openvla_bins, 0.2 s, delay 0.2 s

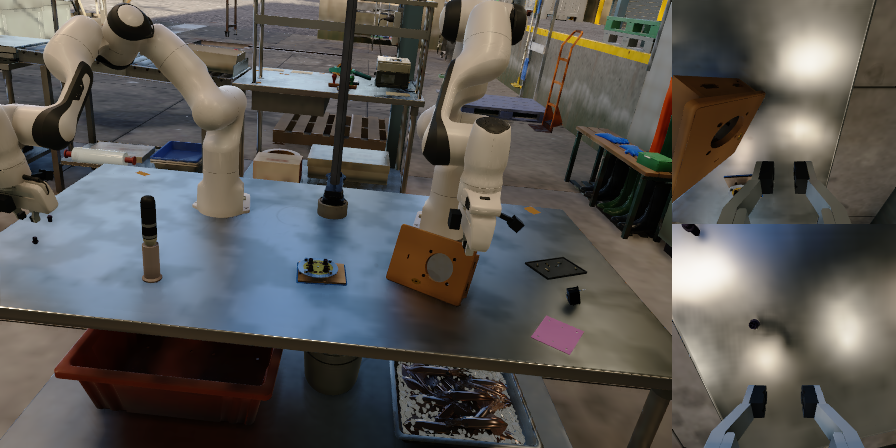R -770 -20 1346, 1 81 59, 95 18 -27, 30. L 298 51 1215, -8 91 41, -6 41 -91, 17. Camera 1460, 9 -91 -40

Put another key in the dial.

112 145 133 129 133 130 95 128 128 128 128 128 128 54
